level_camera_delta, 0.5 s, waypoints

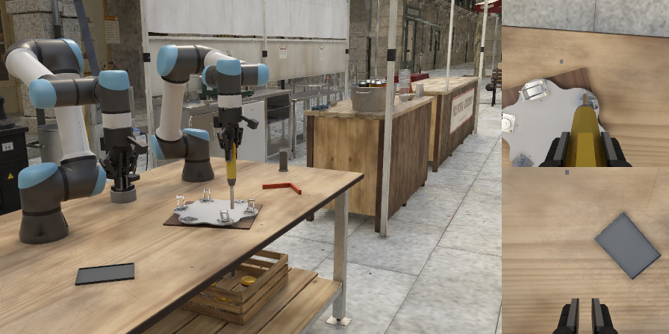R -363 344 1349, 0 100 0, -51 0 -86, 12. L -69 323 1599, 0 100 -1, -45 -1 -90, 29. Camera 576, 0 23 97, 100 2 0

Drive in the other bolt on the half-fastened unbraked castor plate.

R500500500 L499514500500500500486
